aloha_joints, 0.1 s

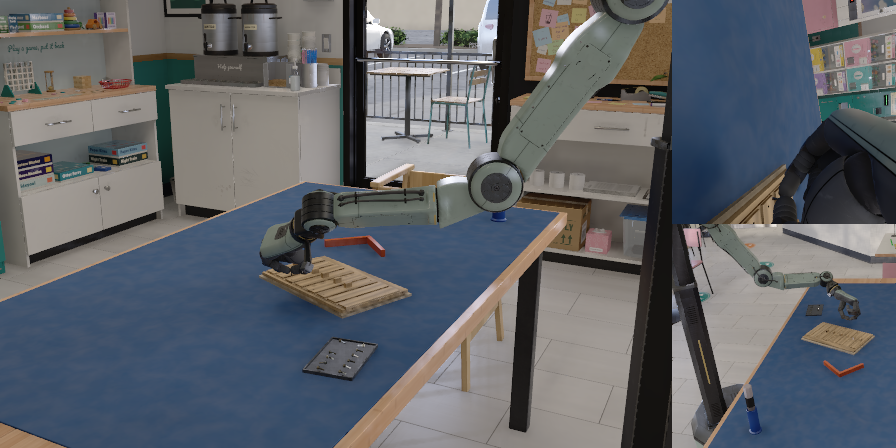R joints 13 26 59 -50 -59 18, 661 -305 60, -30 -58 -76, 88 -48 2, 0, tips 22 46 129, 25 66 131, 8 52 84, -13 50 75. Torso joints 705. Base. Camera 757 1294 637, -12 -95 -28, -99 12 -1
[0.234, 0.455, 1.028, -0.870, -1.038, 0.315, 0.00, 0.022, 0.046, 0.129, 0.025, 0.066, 0.131, 0.008, 0.052, 0.084, -0.013, 0.050, 0.075, 0.705, 0.000, 0.000, 0.000]

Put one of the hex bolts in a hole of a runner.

[0.272, 0.434, 1.028, -0.900, -0.904, 0.198, 0.00, 0.022, 0.048, 0.128, 0.025, 0.065, 0.130, 0.008, 0.052, 0.084, -0.013, 0.050, 0.075, 0.705, 0.000, 0.000, 0.000]
